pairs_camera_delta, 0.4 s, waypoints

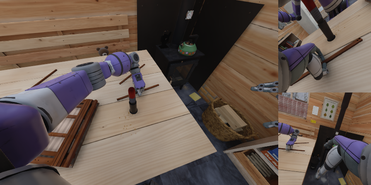R 395 42 296, -41 21 89, -1 -97 23, 96, tips 15 -12 123, 24 104 125, 6 106 125, -10 40 66. L -8 5 633, 3 68 74, -42 -66 62, 1, tips 18 -36 105, 19 -59 106, 6 -45 63, -10 -43 55. Base. Head 24 51. Camera 490, 0 -63 -78

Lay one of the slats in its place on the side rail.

R: position x=-31 y=-33 z=+13 rotation rx=-4.1 ry=-8.2 rz=+9.0 grip=-25 thumb thumb_x=+1 thumb_y=+25 thumb_z=+4 index index_x=-1 index_y=-13 index_z=+3 middle middle_x=+0 middle_y=-14 middle_z=+0 ring ring_x=+0 ring_y=+0 ring_z=-3 | L: position x=-1 y=-17 z=-22 rotation rx=-0.2 ry=+0.0 rz=+0.0 grip=-1 thumb thumb_x=+0 thumb_y=-5 thumb_z=-1 index index_x=+1 index_y=+7 index_z=-4 middle middle_x=+0 middle_y=+0 middle_z=+0 ring ring_x=+0 ring_y=+1 ring_z=+1 | base forward=+0 left=+0 turn_left=+0.0
